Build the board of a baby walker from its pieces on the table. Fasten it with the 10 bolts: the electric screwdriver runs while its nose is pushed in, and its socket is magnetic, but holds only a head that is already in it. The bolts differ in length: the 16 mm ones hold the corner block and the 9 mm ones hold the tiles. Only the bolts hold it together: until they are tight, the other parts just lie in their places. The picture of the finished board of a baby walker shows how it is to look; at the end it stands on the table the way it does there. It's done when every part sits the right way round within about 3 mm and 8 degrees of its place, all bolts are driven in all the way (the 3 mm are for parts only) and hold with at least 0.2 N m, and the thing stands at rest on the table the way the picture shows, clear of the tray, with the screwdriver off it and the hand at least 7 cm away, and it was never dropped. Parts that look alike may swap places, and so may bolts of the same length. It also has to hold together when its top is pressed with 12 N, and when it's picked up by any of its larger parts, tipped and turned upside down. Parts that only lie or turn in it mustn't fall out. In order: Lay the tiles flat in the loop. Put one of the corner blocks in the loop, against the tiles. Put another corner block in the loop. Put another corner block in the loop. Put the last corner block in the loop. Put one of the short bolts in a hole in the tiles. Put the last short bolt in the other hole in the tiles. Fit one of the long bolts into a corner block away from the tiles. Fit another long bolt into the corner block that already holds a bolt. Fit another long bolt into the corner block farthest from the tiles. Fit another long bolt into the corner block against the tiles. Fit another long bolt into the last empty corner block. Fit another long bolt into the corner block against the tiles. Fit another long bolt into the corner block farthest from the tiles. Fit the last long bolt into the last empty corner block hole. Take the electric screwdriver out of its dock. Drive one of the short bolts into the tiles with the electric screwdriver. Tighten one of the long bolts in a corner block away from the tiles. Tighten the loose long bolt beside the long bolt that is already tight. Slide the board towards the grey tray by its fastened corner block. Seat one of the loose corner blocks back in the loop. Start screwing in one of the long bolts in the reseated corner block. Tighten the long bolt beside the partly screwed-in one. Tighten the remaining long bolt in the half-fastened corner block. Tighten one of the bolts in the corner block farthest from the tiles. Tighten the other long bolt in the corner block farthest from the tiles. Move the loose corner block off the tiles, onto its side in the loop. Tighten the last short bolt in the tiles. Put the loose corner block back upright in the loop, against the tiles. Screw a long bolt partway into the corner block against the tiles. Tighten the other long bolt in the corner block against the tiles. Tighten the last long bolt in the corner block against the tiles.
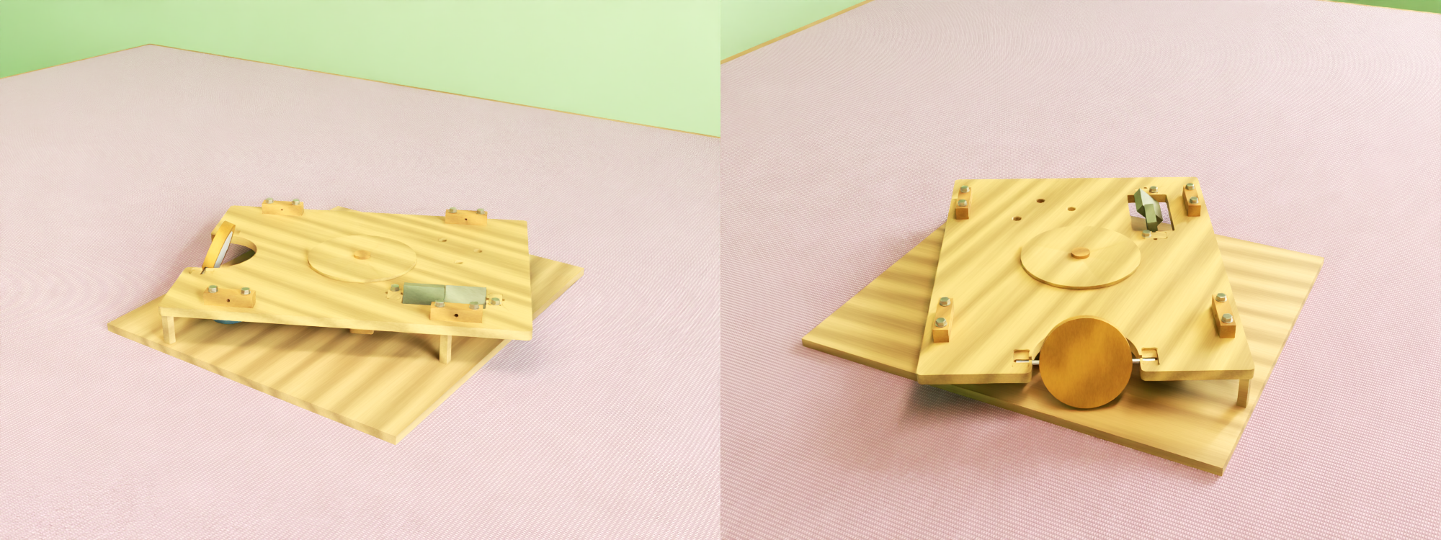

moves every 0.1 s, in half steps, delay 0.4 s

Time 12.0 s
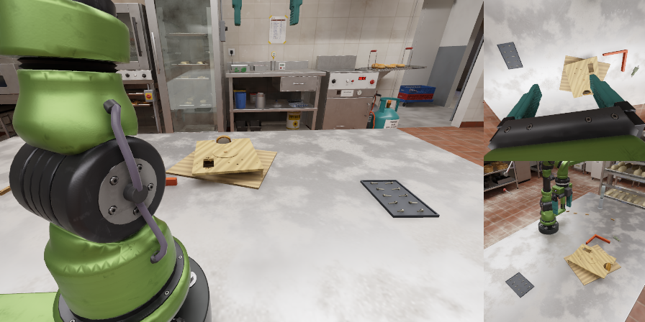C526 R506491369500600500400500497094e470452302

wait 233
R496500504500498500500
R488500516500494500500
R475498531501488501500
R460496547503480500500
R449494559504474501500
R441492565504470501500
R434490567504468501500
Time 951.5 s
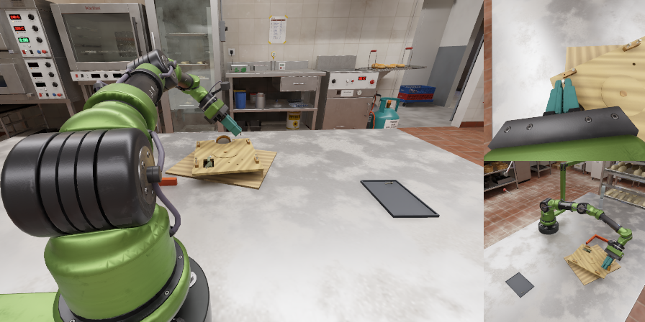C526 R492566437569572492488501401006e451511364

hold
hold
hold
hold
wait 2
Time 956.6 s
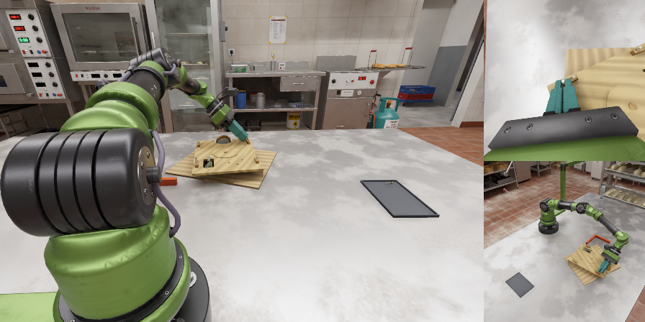C526 R497570436569572492488501401006e453511365

hold
hold
hold
hold
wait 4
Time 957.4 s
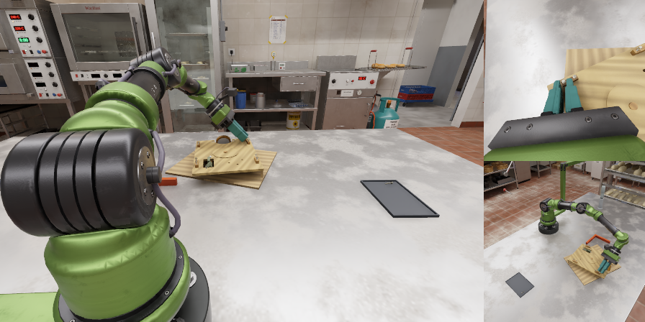C526 R497570436569572492488501401011e453511365

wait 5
R500500500500500506500
R501500501502500513500
R503500500504500522500
R503498500504500531500
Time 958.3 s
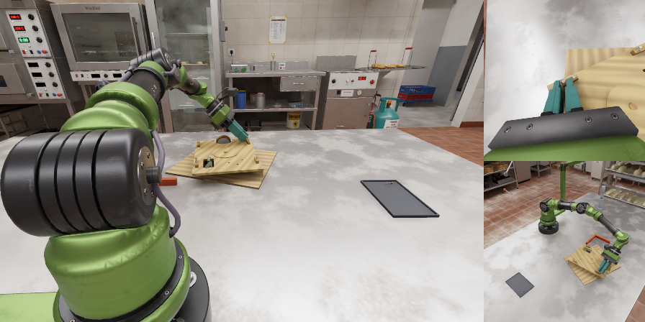C526 R497570436569572492488501401011e453511365

R503498500503500535500
R503498500503500535500
R503498500505500537500
R503496500505500537500
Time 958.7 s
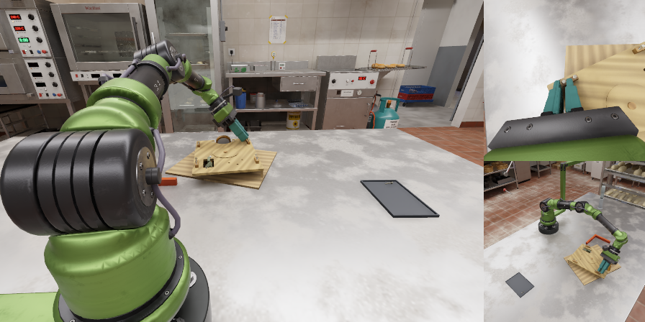C526 R498570436560580493487501401011e456508364

R503496500505500537500
R501496499506500535500
R503496500504500534500
R503498500504500534500
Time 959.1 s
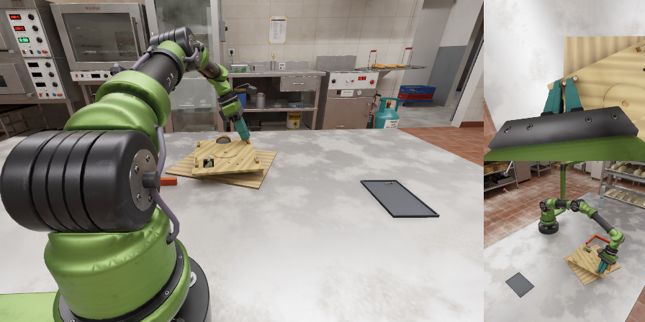C526 R498570436540591495487501401011e465502363

R503498500503500527500
R501498501502500518500
R500500500502500510500
R500500500
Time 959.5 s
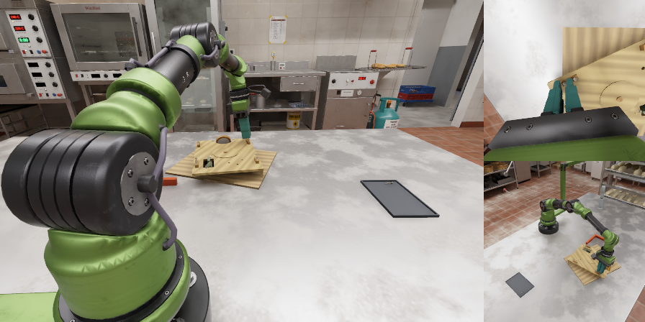C526 R499569436512599499487500401011e474500361

hold
hold
hold
hold
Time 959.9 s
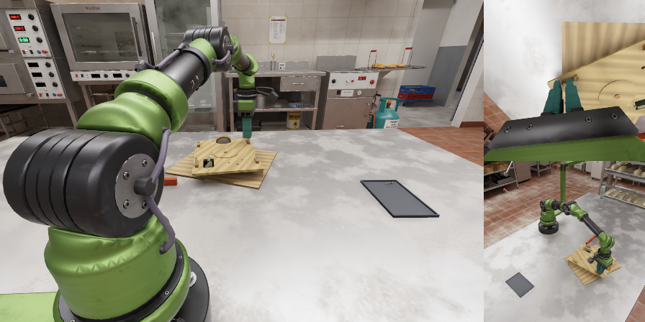C526 R499569436500600500487500401011e480502360

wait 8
R501502501
hold
R503502500
hold
hold
hold
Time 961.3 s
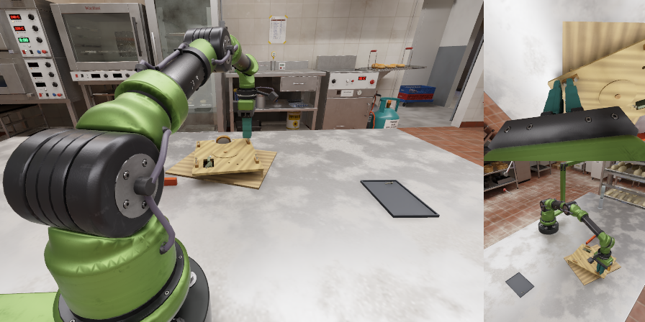C526 R499569436500600500487500401011e480502360

hold
hold
hold
hold
R501500499
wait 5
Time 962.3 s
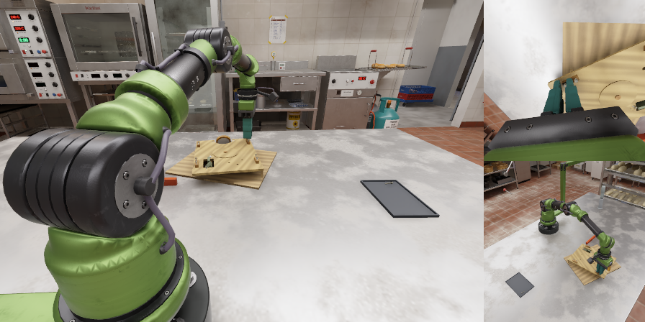C526 R499569436500600500487501401011e480502360

R500500500500500500497
hold
hold
hold
R500500500500500500497
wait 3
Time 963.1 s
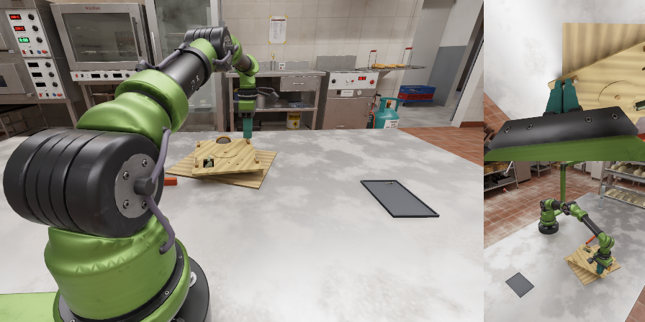C526 R499569436500600501487501401007e480502360

hold
R500500500500500500508
hold
hold
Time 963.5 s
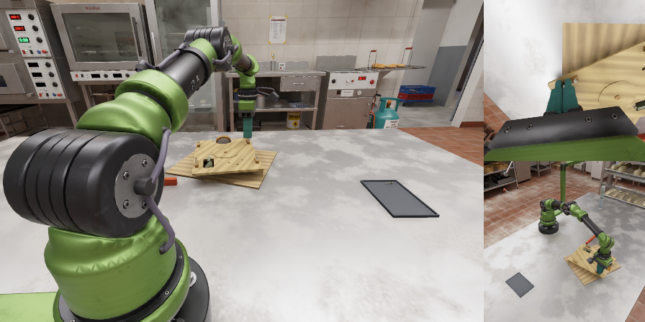C526 R499569436500600501487501401005e480502360

hold
hold
hold
hold
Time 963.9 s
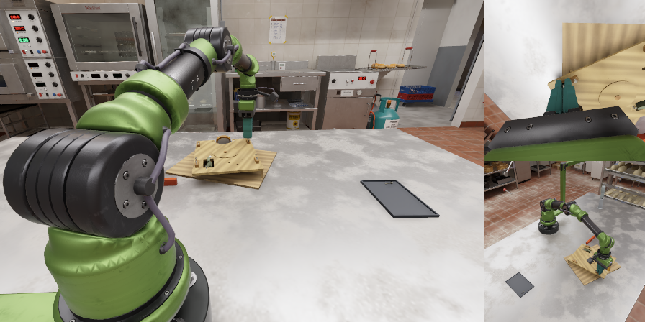C526 R499569436500600501487501401005e480502360

hold
hold
hold
hold
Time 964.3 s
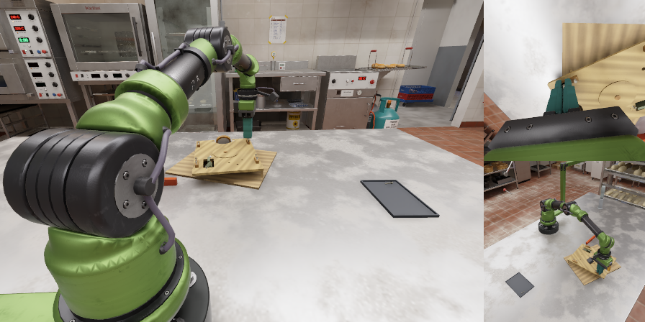C526 R499569436500600500487501401006e480502360

hold
R499502501
R499502501500508500500
R499502501500516500500
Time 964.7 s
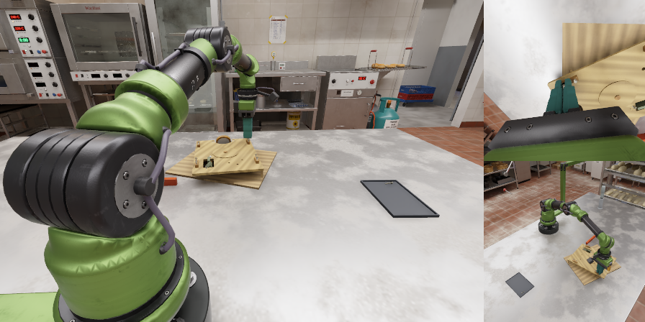C526 R499569436500600500487500401006e480502360

R499502501500526500500
R497502500500534500500
R497502500500538500500
R499502499500538500500
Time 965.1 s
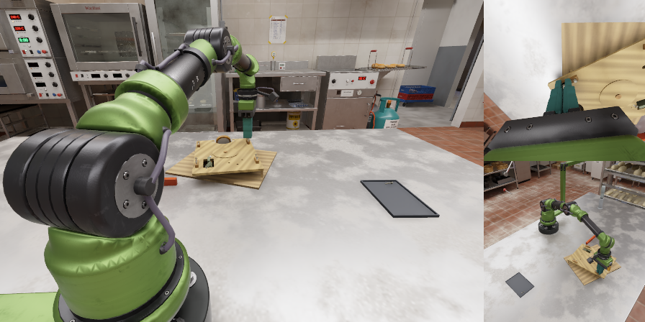C526 R499569436500600500483500401006e480502360

R501502499501538501500
R503502500501538501500
R503502500500538500500
R503502500499536499500
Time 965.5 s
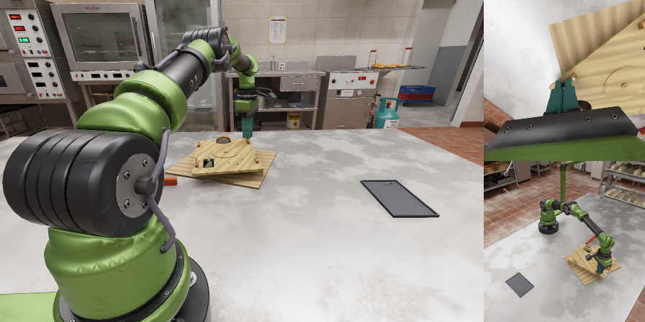C526 R499569436501600500460500409006e479502361

R501502501500536500500
R501504501500536500500
R500504500500530500500
R500504500500522500514
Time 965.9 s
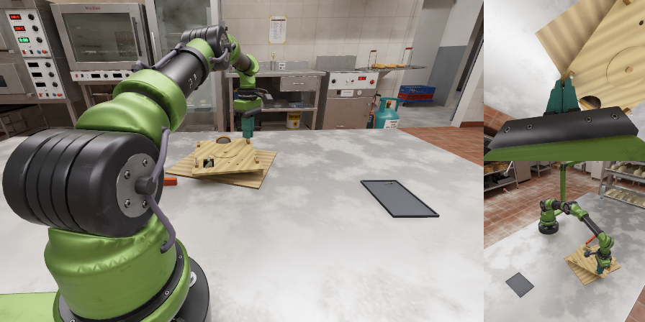C526 R500569435500600500436500423006e479501361

R500504500500512500506
hold
hold
R499500501500500500497
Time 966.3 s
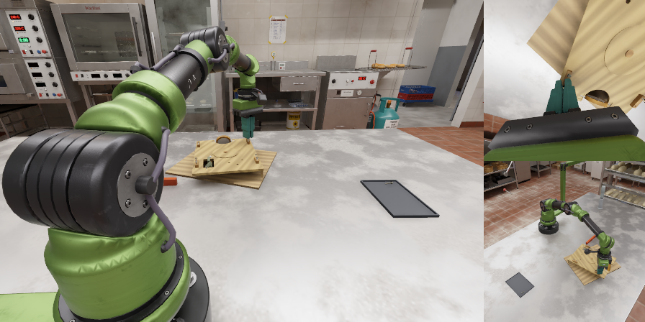C526 R500569435500600500420500441006e479502361

R500494500
R500492500500496500500
R500492500500478500500
R500496500500454500497
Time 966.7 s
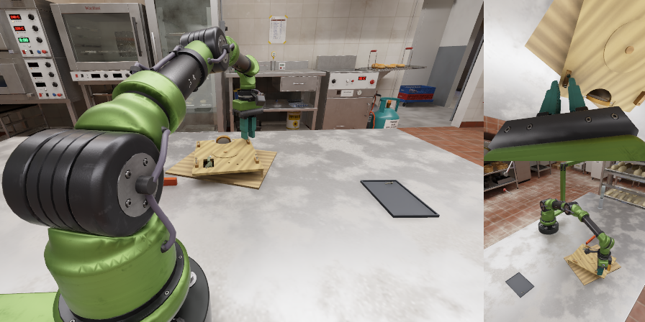C526 R500570435500600500417500444013e478502361

R501498499500426500500
R501500499500406500500
R500500500500396500500
R499500501500392500500
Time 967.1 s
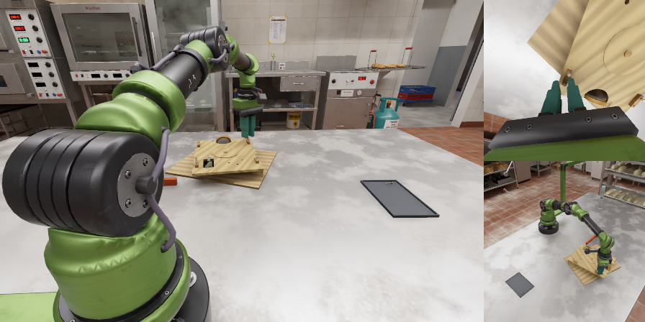C526 R499568435500600500424500435016e479502361

R501500501500392500500
R503500500500398500500
R500500500500416500500
R499502501500438500503
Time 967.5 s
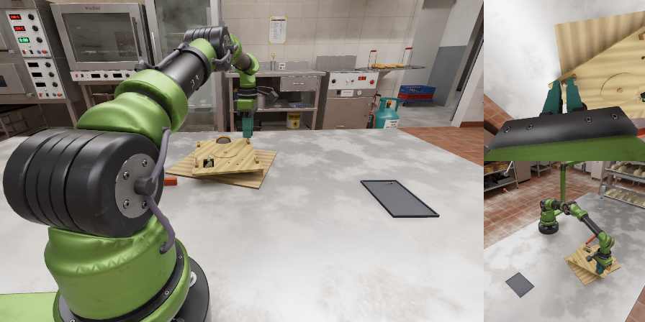C526 R499568435500600500483500401014e480501360

R500504500500466500500
R500508500
hold
R499506499500500500497
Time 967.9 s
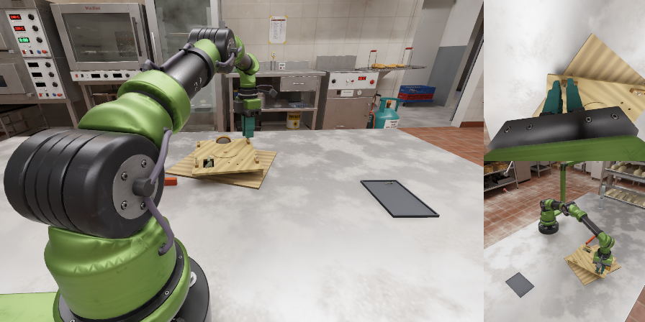C526 R500568435500600500549500413014e482502360

hold
hold
hold
hold
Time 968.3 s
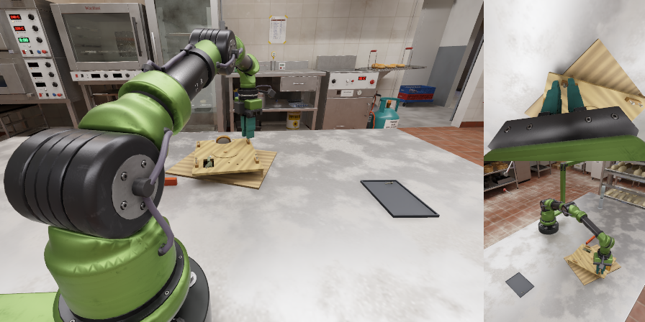C526 R500569436500600500557500418017e482502360

hold
hold
R500506500500502500503
R500506500500502500503
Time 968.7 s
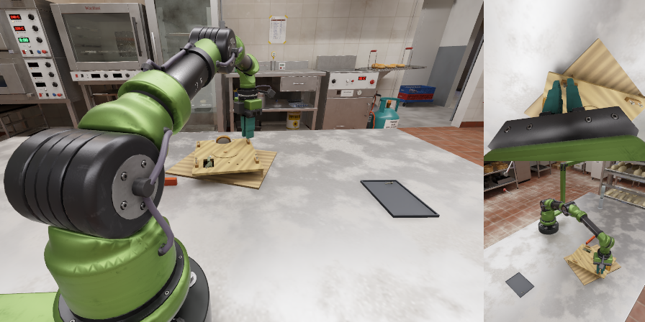C526 R499569435500600500557500418014e482502360

R500504500500500500503
R501506499500500500497
R500506500
R500508500
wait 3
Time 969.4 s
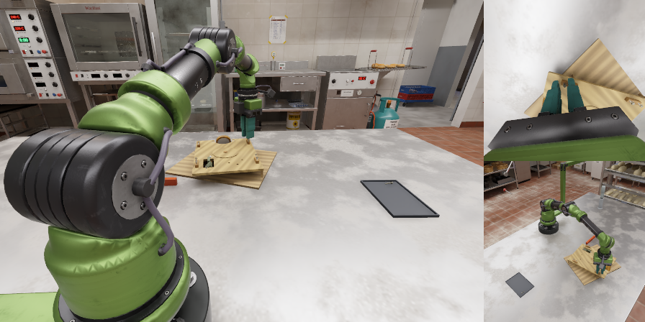C526 R500569435500600500557500418017e482502360

hold
hold
R500508500500502500503
R500508500500502500503
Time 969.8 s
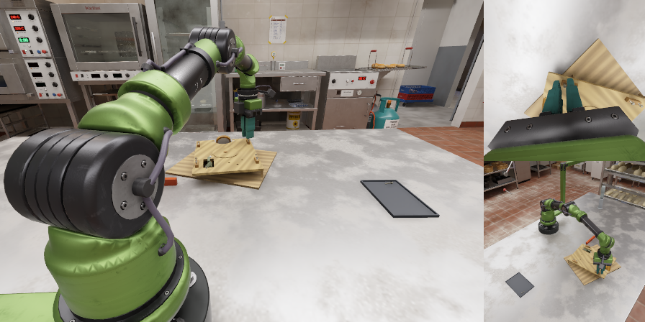C526 R500569435500600500557500418014e482502360

R499508499500500500503
R499508499500500500503
R500508500500500500497
hold
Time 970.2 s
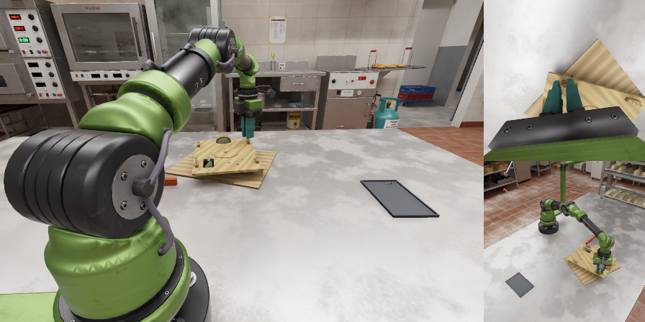C526 R500569435500600500557500418014e482502360

hold
hold
hold
R500510500
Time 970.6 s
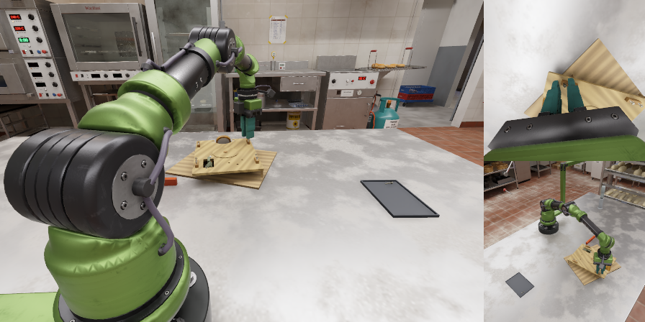C526 R499569435500600500557500418017e482502360

hold
hold
R500510500500502500503
hold
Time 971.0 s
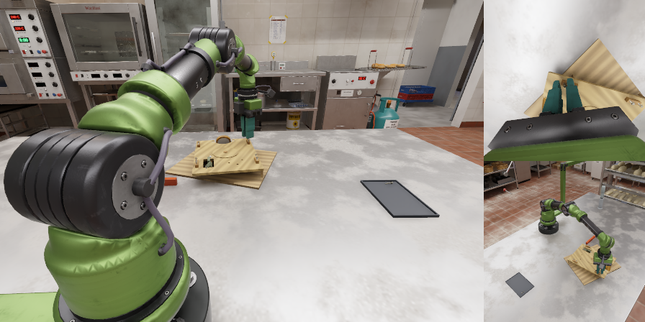C526 R499569435500600500557500418013e482502360

hold
hold
R500510500500500500503
R500510500499500501497
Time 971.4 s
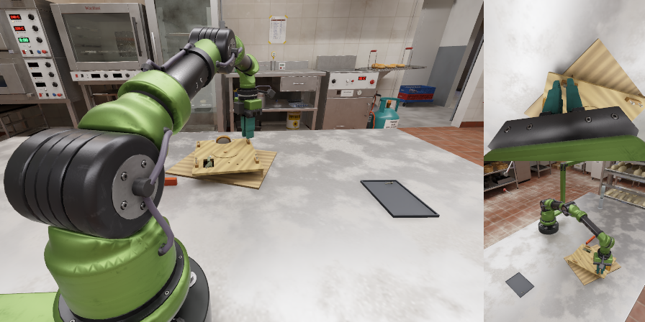C526 R500569436501600500557500418014e482502360

hold
hold
hold
hold
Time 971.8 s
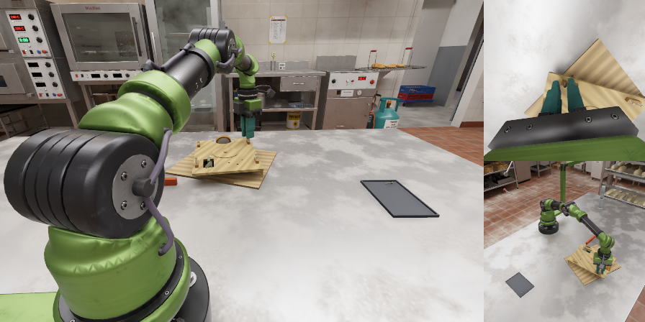C526 R499569436501600500557500418016e482502360

hold
hold
R500496500501500499503
R501496499501500499503
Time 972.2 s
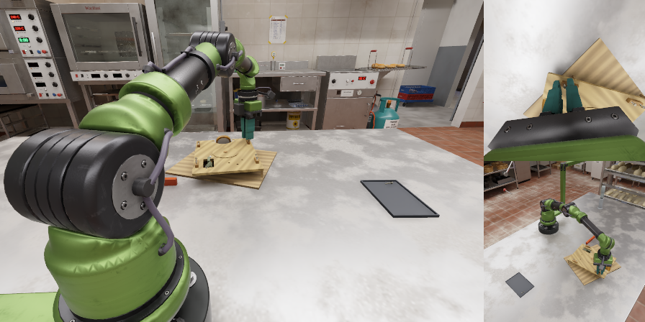C526 R499570436500600499557500418013e482503361

R500498500500500500503
R501500501500500500503
R503500500500500500497
R501500499
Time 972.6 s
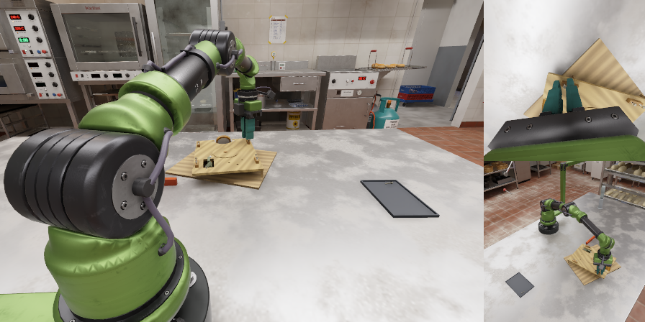C526 R499570436500600500557500418013e482503360

hold
hold
hold
hold
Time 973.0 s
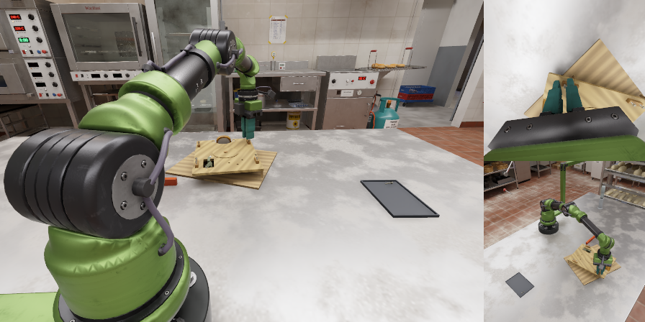C526 R500570436500600500557500418013e482502360

R500500500500500500503
hold
hold
R500498500500500500497
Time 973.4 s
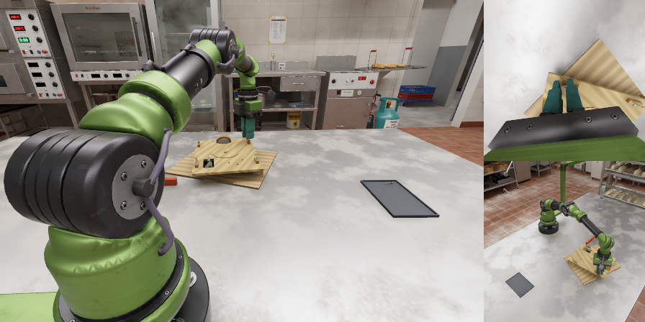C526 R500570435500600500557500418013e482502360

hold
hold
hold
hold
hold
